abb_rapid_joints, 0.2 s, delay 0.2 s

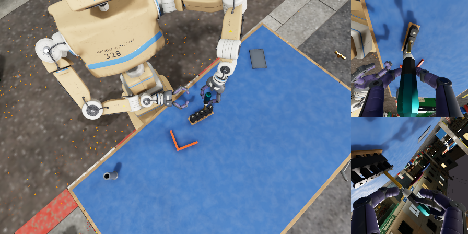R joints 52 4 -100 81 15 -9 14, 386 195 180, 35 92 -18, -56 36 74, 40, tips 0 -29 130, 0 28 131. L joints 112 43 -114 92 -58 22 -14, 463 256 245, 12 -34 -93, 93 36 -2, 23, tips 0 19 145, 0 -21 146. Torso joints 535. Base. Camera 715 -10 1136, -27 8 -96, 46 88 -5
T_ROB_R: MoveAbsJ [52.2,4.3,-100.4,80.9,14.8,-8.9,14.0], vmax, fine, tool0;
T_ROB_R: g_MoveTo 39.7;
T_ROB_R: Set_thumb [0.0,-28.6,130.1];
T_ROB_R: Set_index [0.0,27.8,130.5];
T_ROB_L: MoveAbsJ [111.6,43.2,-114.5,92.4,-58.3,22.0,-14.4], vmax, fine, tool0;
T_ROB_L: g_MoveTo 22.8;
T_ROB_L: Set_thumb [0.0,18.5,145.0];
T_ROB_L: Set_index [0.0,-20.9,146.0];
Set_torso [534.5];
Set_base [0.0,0.0,0.0];

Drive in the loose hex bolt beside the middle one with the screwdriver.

T_ROB_R: g_MoveTo 39.5;
T_ROB_R: Set_index [0.0,27.9,130.4];
T_ROB_L: MoveAbsJ [111.7,43.2,-114.7,91.7,-58.5,22.5,-15.1], vmax, fine, tool0;
T_ROB_L: g_MoveTo 7.5;
T_ROB_L: Set_thumb [0.0,-6.2,133.3];
T_ROB_L: Set_index [0.0,17.1,125.1];
